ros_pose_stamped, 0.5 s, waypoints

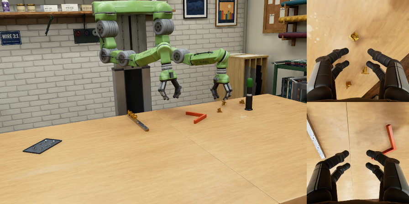R 548 32 902, 16 5 -99, -4 100 4, 41, tips 19 -29 146, 18 29 146, -18 28 147, -18 -29 147. L 498 393 842, 0 0 -100, -88 -47 0, 45, tips 18 31 146, 18 -30 146, -18 -31 146, -18 31 146. Base. Camera 1859 -553 1242, -91 33 -25, 35 93 -5
right_pose: {position: {x: 0.5479, y: 0.0318, z: 0.9016}, orientation: {x: -0.017, y: 0.996, z: 0.024, w: 0.081}}
right_gripper: {position: 0.0414}
right_thumb: {thumb_x: 0.0185, thumb_y: -0.0288, thumb_z: 0.1464}
right_index: {index_x: 0.0184, index_y: 0.0286, index_z: 0.1461}
right_middle: {middle_x: -0.0184, middle_y: 0.0284, middle_z: 0.1466}
right_ring: {ring_x: -0.0184, ring_y: -0.0287, ring_z: 0.1465}
left_pose: {position: {x: 0.4979, y: 0.3930, z: 0.8421}, orientation: {x: -0.857, y: 0.516, z: 0.002, w: 0.002}}
left_gripper: {position: 0.0450}
left_thumb: {thumb_x: 0.0184, thumb_y: 0.0308, thumb_z: 0.1462}
left_index: {index_x: 0.0184, index_y: -0.0302, index_z: 0.1463}
left_middle: {middle_x: -0.0184, middle_y: -0.0306, middle_z: 0.1465}
left_ring: {ring_x: -0.0184, ring_y: 0.0308, ring_z: 0.1464}
base: {forward: 0.0000, left: 0.0000, turn_left: 0.000}

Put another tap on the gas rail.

right_pose: {position: {x: 0.5480, y: 0.0319, z: 0.9015}, orientation: {x: -0.017, y: 0.996, z: 0.023, w: 0.081}}
right_gripper: {position: 0.0416}
right_thumb: {thumb_x: 0.0185, thumb_y: -0.0294, thumb_z: 0.1465}
right_index: {index_x: 0.0184, index_y: 0.0290, index_z: 0.1462}
right_middle: {middle_x: -0.0184, middle_y: 0.0287, middle_z: 0.1467}
right_ring: {ring_x: -0.0184, ring_y: -0.0293, ring_z: 0.1464}
left_pose: {position: {x: 0.5213, y: 0.3823, z: 0.8268}, orientation: {x: -0.676, y: 0.736, z: 0.027, w: 0.039}}
left_gripper: {position: 0.0453}
left_thumb: {thumb_x: 0.0184, thumb_y: 0.0305, thumb_z: 0.1462}
left_index: {index_x: 0.0184, index_y: -0.0304, index_z: 0.1463}
left_middle: {middle_x: -0.0184, middle_y: -0.0310, middle_z: 0.1465}
left_ring: {ring_x: -0.0184, ring_y: 0.0303, ring_z: 0.1464}
base: {forward: 0.0001, left: 0.0001, turn_left: 0.000}
